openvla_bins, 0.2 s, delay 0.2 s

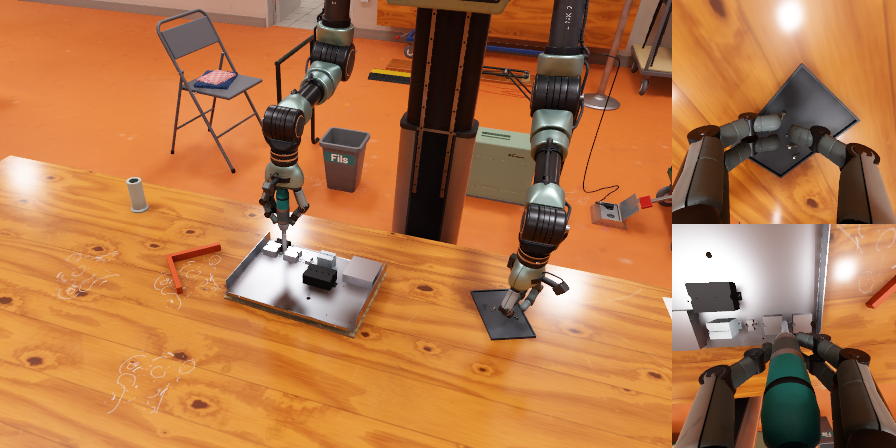R -118 -15 1249, -4 82 57, -93 -24 28, 19, tips 0 -18 145, 12 20 146, -12 16 146. L 383 183 1152, -1 78 63, -74 42 -53, 7, tips 0 12 130, 12 -11 131, -12 -11 130. Base. Camera 827, 2 -82 -57

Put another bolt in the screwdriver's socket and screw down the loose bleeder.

128 128 128 128 128 128 8 128 128 128 128 128 128 128 128 128 128 128 128 128 128 128 13 128 128 128 128 128 128 128 128 128 128 128 128
